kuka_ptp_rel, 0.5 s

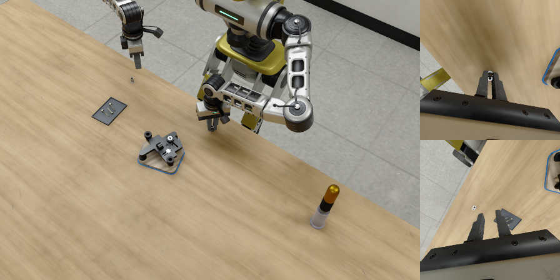R joints 82 58 -71 125 -86 102 -73, 352 -215 171, 0 0 -100, 64 76 0, 25. L joints 76 37 -97 123 -108 84 -42, 323 99 21, 0 0 -100, 77 -64 0, 10. Torso joints 339. Base. Camera 1108 647 1228, -49 -34 -80, -60 80 2

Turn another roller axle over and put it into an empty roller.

R: PTP_REL {A1 -2.21, A2 2.35, A3 2.24, A4 0.62, A5 2.01, A6 -5.77, A7 -1.48}
R: GRIP(28.7)
L: PTP_REL {A1 1.62, A2 0.38, A3 1.59, A4 1.25, A5 2.35, A6 1.37, A7 0.27}
L: GRIP(0.5)
